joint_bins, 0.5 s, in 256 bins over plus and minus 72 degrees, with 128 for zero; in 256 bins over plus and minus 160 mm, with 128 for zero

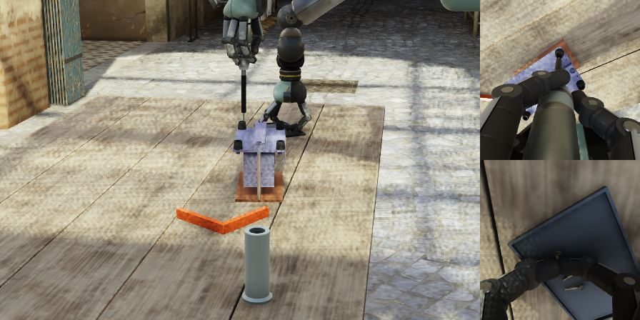R joints 55 58 -87 72 -58 -9 95, 481 -464 7, 0 0 -100, 99 11 0, 0, tips 0 -8 129, 23 91 138, 0 4 131, -23 92 138. L joints 109 -5 -118 81 -64 23 -123, 528 -62 281, 1 2 -100, -50 -87 -2, 24, tips 0 18 144, 23 0 145, 0 -24 146, -23 3 143. Torso joints 835. Camera 193 1647 568, 19 -94 -29, -98 -20 -1

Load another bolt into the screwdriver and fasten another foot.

128 128 128 128 128 128 128 0 128 128 128 128 128 128 128 128 128 128 128 128 126 127 126 125 129 127 127 18 128 128 128 128 128 128 128 128 128 128 128 128 128
